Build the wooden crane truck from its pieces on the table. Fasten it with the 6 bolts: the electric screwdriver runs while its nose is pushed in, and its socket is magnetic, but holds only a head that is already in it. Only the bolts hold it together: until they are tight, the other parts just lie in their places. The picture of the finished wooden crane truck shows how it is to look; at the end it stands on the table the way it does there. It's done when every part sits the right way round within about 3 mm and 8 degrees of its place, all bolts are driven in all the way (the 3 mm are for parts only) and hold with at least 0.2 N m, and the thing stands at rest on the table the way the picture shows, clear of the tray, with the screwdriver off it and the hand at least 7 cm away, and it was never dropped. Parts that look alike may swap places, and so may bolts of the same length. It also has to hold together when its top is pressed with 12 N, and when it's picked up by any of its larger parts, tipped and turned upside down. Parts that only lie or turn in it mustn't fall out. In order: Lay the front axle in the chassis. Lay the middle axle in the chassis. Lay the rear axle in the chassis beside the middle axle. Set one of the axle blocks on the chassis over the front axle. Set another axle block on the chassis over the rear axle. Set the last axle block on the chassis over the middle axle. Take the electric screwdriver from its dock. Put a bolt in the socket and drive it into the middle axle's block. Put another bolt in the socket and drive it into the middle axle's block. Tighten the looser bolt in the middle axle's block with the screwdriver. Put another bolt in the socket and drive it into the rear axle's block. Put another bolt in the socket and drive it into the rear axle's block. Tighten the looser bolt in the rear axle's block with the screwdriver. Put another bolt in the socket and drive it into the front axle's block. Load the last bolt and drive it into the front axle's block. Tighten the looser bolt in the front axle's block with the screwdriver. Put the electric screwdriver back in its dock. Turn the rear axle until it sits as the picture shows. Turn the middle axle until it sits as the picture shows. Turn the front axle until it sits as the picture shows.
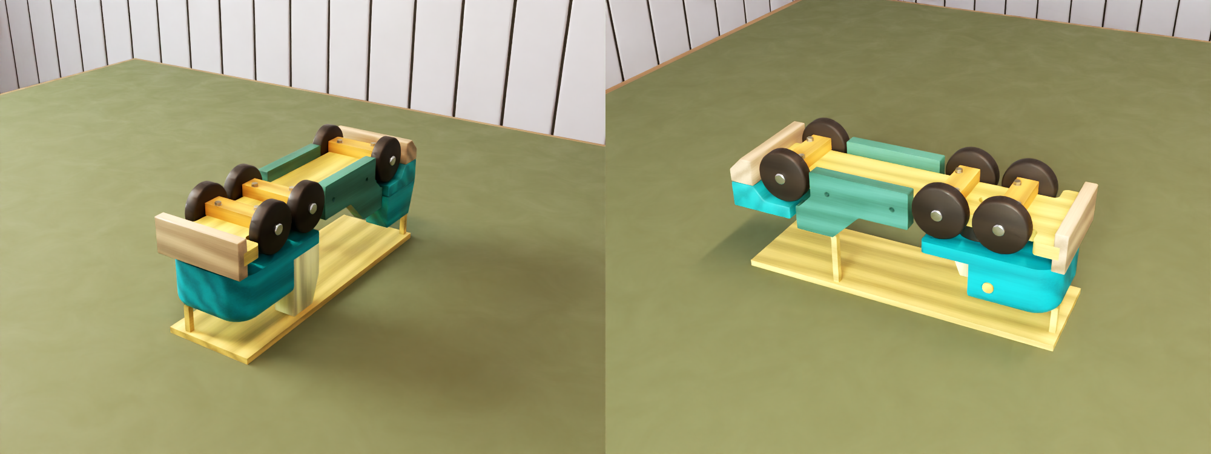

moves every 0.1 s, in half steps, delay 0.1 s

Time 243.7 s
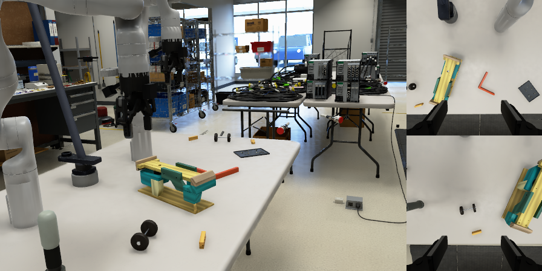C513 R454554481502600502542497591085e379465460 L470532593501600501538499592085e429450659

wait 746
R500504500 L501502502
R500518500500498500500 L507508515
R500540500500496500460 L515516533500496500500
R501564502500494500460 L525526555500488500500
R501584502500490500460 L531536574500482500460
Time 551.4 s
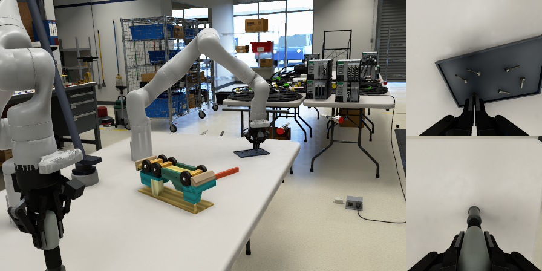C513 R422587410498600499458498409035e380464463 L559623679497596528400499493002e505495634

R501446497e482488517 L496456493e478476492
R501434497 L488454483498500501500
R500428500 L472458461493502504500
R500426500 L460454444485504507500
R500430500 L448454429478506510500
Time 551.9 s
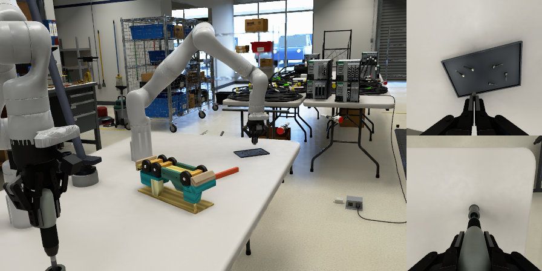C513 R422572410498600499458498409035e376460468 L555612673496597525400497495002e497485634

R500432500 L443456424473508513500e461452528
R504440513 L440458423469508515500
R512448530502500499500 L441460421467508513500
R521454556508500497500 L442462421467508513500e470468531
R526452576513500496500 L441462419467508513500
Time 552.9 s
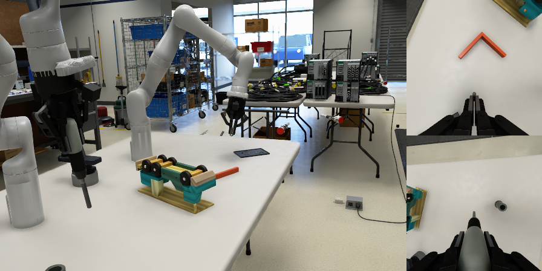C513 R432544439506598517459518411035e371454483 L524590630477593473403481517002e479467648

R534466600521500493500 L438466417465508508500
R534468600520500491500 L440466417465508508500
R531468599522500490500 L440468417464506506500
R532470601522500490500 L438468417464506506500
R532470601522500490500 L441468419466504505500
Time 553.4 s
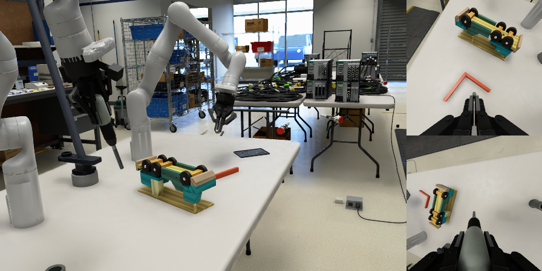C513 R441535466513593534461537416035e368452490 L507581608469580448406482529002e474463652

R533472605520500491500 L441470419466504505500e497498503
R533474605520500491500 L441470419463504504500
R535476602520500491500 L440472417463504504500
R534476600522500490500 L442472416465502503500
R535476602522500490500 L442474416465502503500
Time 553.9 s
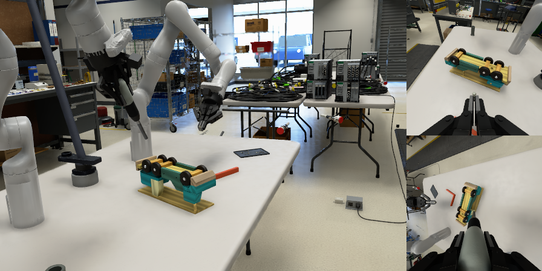C513 R450528494520584551464554424035e366451496 L491573586464559428408489538002e474463653

R535478602520500491500 L440476417466502501500
R533484599518500492500 L443482420473500501500
R531492591515500493500 L451488424482498502500
R524506570511500494500 L461500433490498501500
R516518547 L470512443
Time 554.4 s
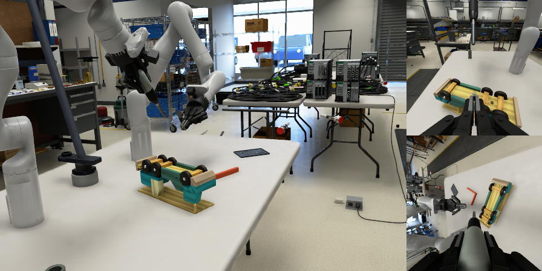C513 R458524520525573563469568434035e365450500 L477567565462540417409497540002e477466649

R509530520 L480518454e509512465
R504534507 L486518465
R501526497 L490514478
hold
L499500498500500500500
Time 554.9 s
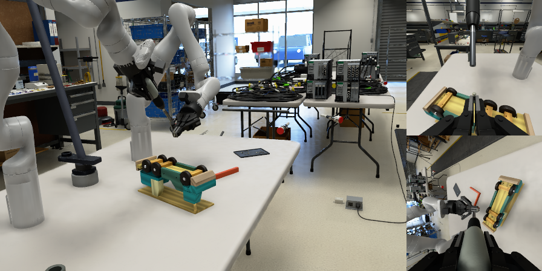C513 R460531524526572564469569435035e366451499 L472571556462539416408497540002e479468644

hold
hold
R502498499502500499500
hold
hold
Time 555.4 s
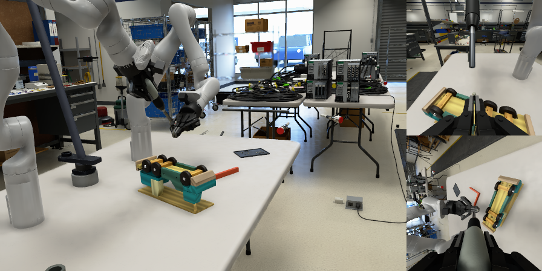C513 R460531524526572564469569435035e366451498 L472571555462539416408497540002e479468643

hold
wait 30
R501498502
R504494513496498499500
R511488526490496501500
R514482535480494503500
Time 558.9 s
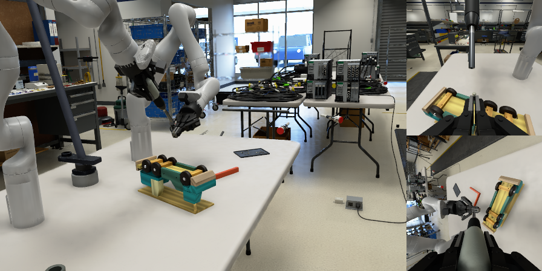C513 R461530527525574562470567432035e366451499 L472571555462539416408497540002e479468643

R517480537472490503500
R517474543468488505500
R517472545466486505500
R519472544464486506500
R519474544466486505500
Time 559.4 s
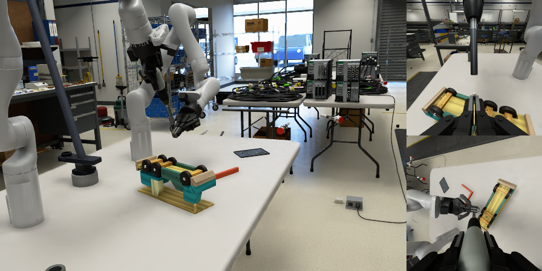C513 R465525537516589543475545414035e370451500 L472571555462540416408497540002e479468643

R521474544467486507500
R520476546467484509500
R521482550466484512500
R521490550466482512500
R519508542470484510500
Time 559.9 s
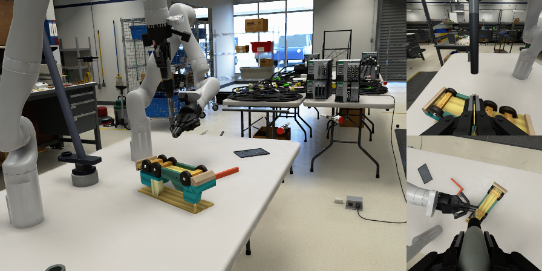C513 R471520550503599511488511401035e397457506 L472571555462540416408497540002e479468643

R515524531475488508500
R508534518484492508500
R503530508e523512507
R500518500498498501500
hold
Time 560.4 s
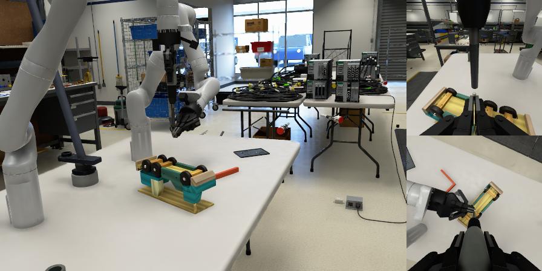C513 R473527554497600498494498400035e408462512 L472571555462539416408497540002e479468643

hold
hold
R500498500
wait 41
R500500500
hold
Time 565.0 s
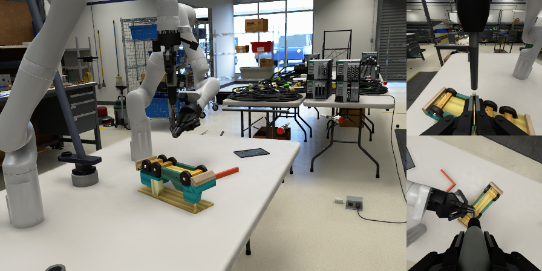C513 R473527555497600498494498400035e408462512 L472571555462539416408497540002e479468643

R500502500
R499502498
R499502498
R500500500
R500500500
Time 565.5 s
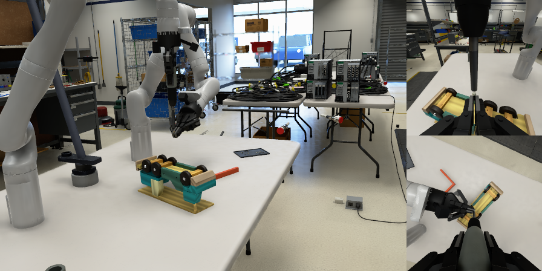C513 R473528554497600498494498400035e407462512 L472571555462539416408497540002e479468643

R500502500
hold
hold
R500500500
hold
R499502498
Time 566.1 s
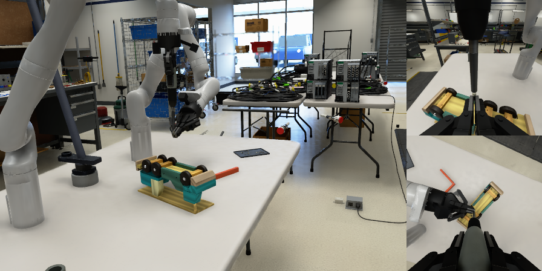C513 R473528554497600498494498400035e407462512 L472571555462539416408497540002e479468643

R499502498
R500502500
R500500500
R500502500
hold
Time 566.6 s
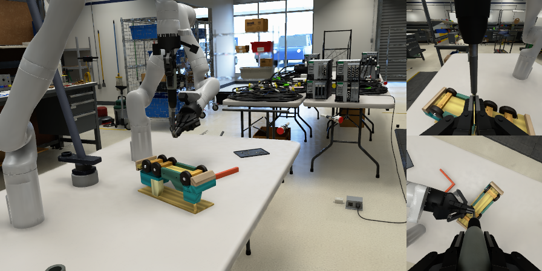C513 R473529554497600498494498400035e407462512 L472571555462539416408497540002e479468643

R500502500
hold
R499502498
hold
R500500500
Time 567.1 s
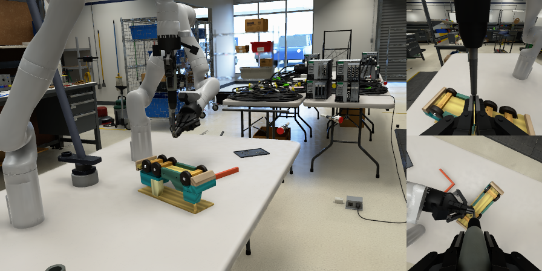C513 R473530554497600498494498400035e407462511 L472571555462539416408497540002e479468643

hold
R500500500
R500502500
R500502500
R500502500
R500502500
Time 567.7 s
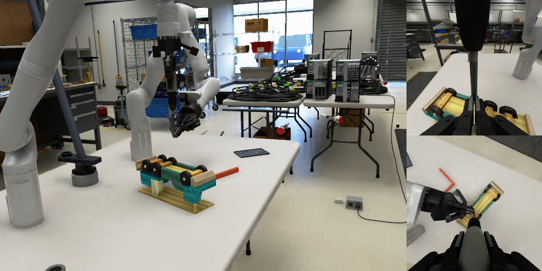C513 R472531554497600498494498400035e407462511 L472571555462539416408497540002e479468643

hold
L500498500
hold
R499502498
hold
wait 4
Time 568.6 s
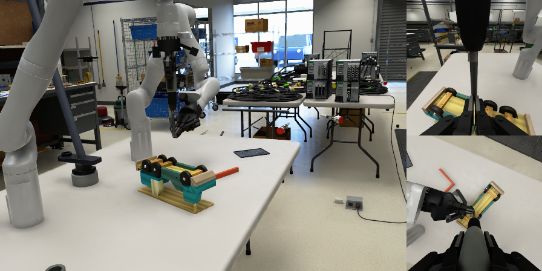C513 R472531554497600499494498400035e406462511 L472571555462540416408497540002e479468643

Re477490544
hold
hold
hold
hold
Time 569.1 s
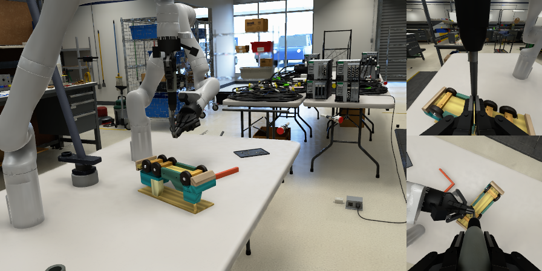C513 R472531554497600498494498400035e403460516 L472571555462540416408497540002e479468643

hold
R500502500
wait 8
L500498500500500500514
L500498500500500500508
hold
hold
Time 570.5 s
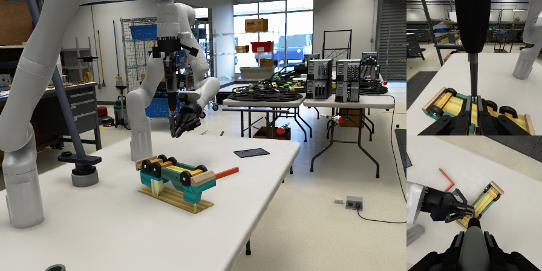C513 R472532554497600498494498400035e404460516 L472570555462540416408498540013e479467643

hold
hold
hold
hold
hold
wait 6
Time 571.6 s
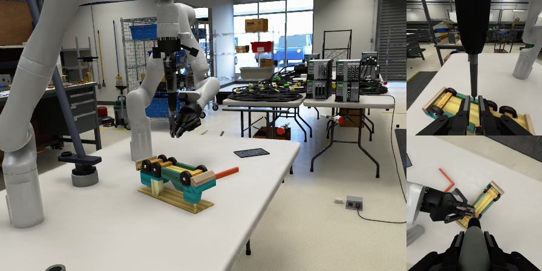C513 R472532554497600498494498400035e403460516 L472571555462540416408497540014e479467643

hold
hold
hold
hold
hold
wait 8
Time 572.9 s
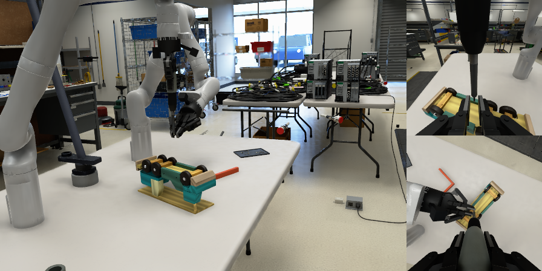C513 R472532554497600498494498400035e403460516 L472571555462540416408497540014e479467643

hold
hold
hold
hold
hold
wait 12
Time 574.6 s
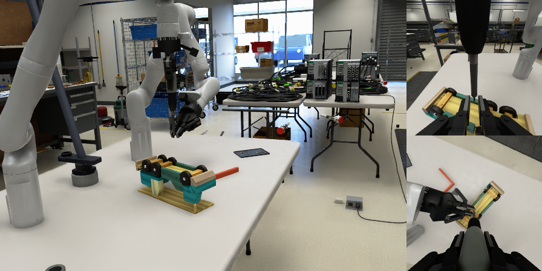C513 R472532554497600498494498400035e403460516 L472571555462540416408497540014e479467643

hold
hold
hold
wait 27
L501498504
L508492518
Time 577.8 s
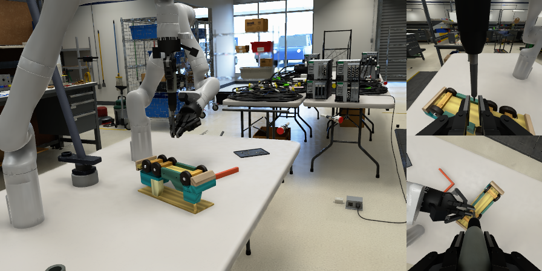C513 R472532554497600498494498400035e403460516 L472571555462540416408497540014e479467644

L518486534
L525486549
L531490561504500501500
L545502578515498501500
R496498501 L553514588524496502496
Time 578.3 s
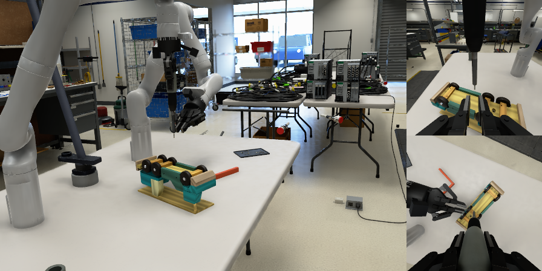C513 R472532554497600498494498400035e403460516 L478568567463542417408496539014e476464651

R483506506 L557520595530492502500
R465514510 L558522597535490503500
R444520517 L560526596537490502500
R429524520 L558530597536490500500
R422536524 L557532595536488500500
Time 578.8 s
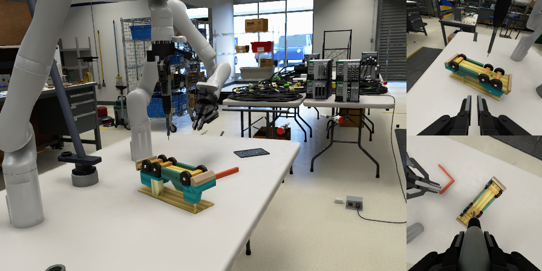C513 R466535556497600498494498400035e397458516 L492573590468561428406485530010e471462655

R429548520 L557530595537488498500
R454554513 L557532595537488498500e498500488
R479550505 L559530594535486499500
R494542500 L559534594535484497500
R497532499 L559534594536484494500
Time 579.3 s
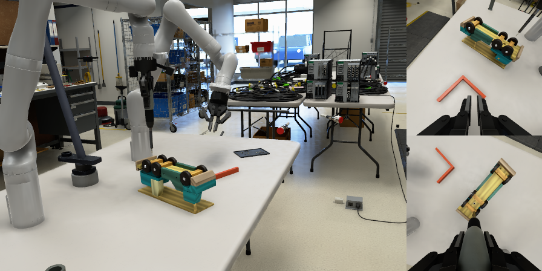C513 R451549560497600498494498400035e387454515 L509583618476583449403479511010e471462654

R500516500 L557534595534484495500
L557534595534484495500
L558538597533484493500e522514478
L557540595533484493500
L559540594533482491500
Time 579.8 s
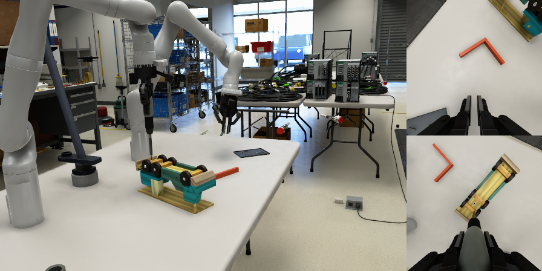C513 R451552560497600498494498400035e388454515 L522591641486595471402483492010e475464652

L558540590532482489500
L555544589532482489500
L551546582528484490500
L543548566518490492500
L531546547511494494500e540532495
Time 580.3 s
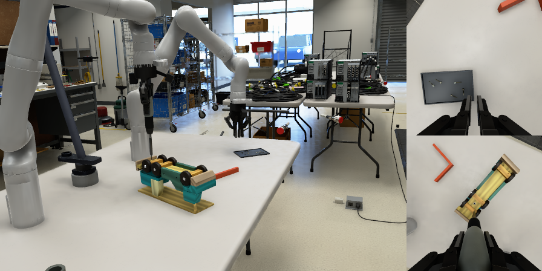C513 R451552560497600498494498400035e388454515 L537603665496600496404495473010e484470647

L515546525
L506536506
L501520502
hold
hold
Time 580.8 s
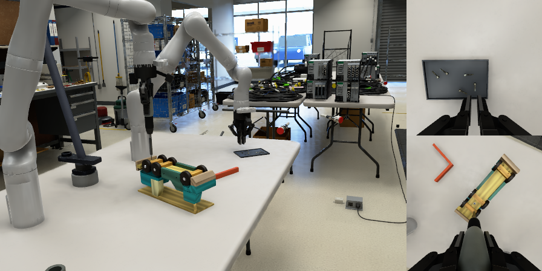C513 R451552560497600498494498400035e388454515 L541613671498600501404498470010e492476647

L499500498
hold
hold
hold
hold
hold
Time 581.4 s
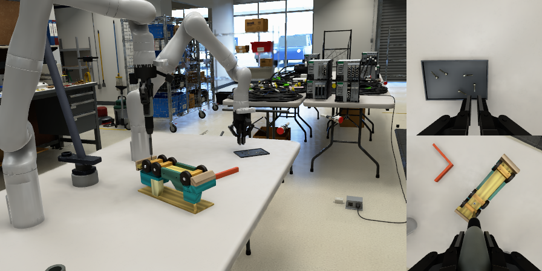C513 R451552560497600498494498400035e388454515 L541613671498600501404499471010e492476647

hold
hold
hold
hold
hold
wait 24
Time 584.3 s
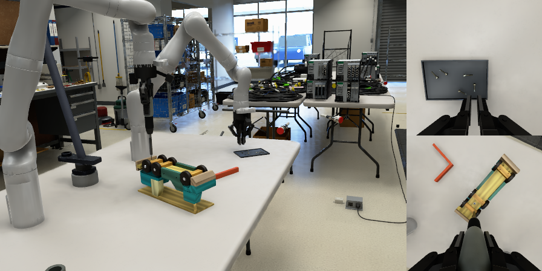C513 R451552560497600498494498400035e388454515 L541613671498600501404499471010e492476647

hold
hold
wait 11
R500500500
R501504497
R501508497
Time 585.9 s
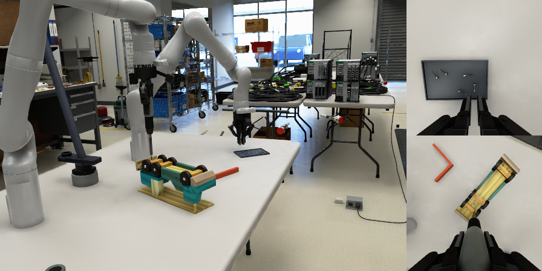C513 R451553560497600498494498400035e388454515 L541613671498600501404499471010e492476647

R501510497
R500510500
R500508500
R500506500
hold
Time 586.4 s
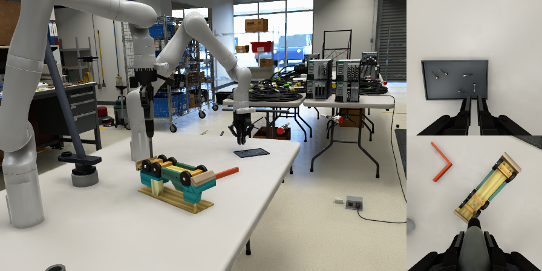C513 R451555560497600498494498400035e389454515 L541613671498600501404499471010e492476647

hold
hold
hold
hold
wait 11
R500500500
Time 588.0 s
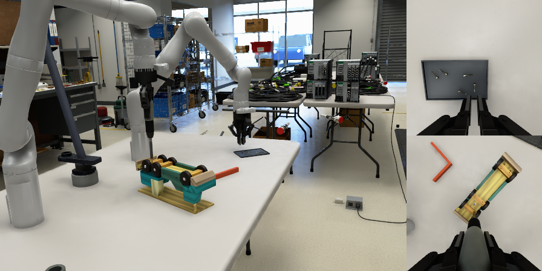C513 R451556560497600498494498400035e389454515 L541613671498600501404499471010e492476647

R500502500
R500504500
hold
R499502498
R500502500
